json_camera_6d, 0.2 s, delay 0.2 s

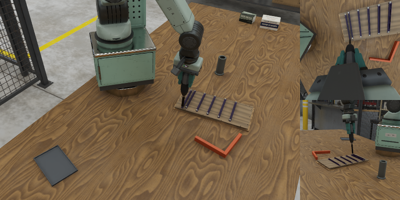R 138 -71 1068, 2 62 79, 91 31 -27, 30. Camera 809, 1 -76 -65
{"arm": {"position": [0.138, -0.071, 1.068], "rotation": [0.411, -0.723, 0.555, 0.912, 0.313, -0.267], "gripper": 0.030}}

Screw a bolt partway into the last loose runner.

{"arm": {"position": [0.139, -0.083, 1.080], "rotation": [0.412, -0.666, 0.622, 0.911, 0.296, -0.288], "gripper": 0.000}}
